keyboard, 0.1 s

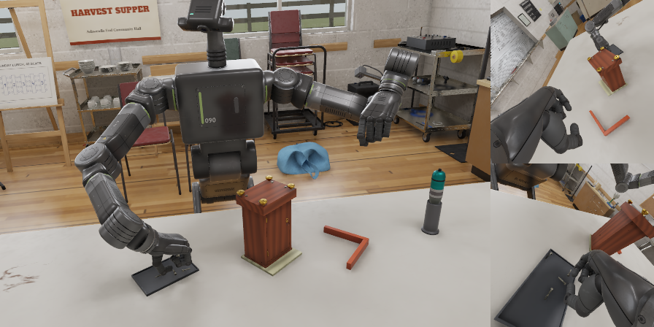R -210 631 796, 5 100 5, 77 -7 63, 5, tips 17 33 106, 18 61 108, 7 43 75, -10 40 66, -21 39 60. L 299 366 920, -3 100 -5, 67 6 74, 15, tips 17 -26 106, 17 -68 108, 7 -44 74, -10 -40 66, -21 -39 60. Base. Camera 654, -2 40 92, 100 5 0

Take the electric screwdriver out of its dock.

R> x1 L> d23 r1 w4
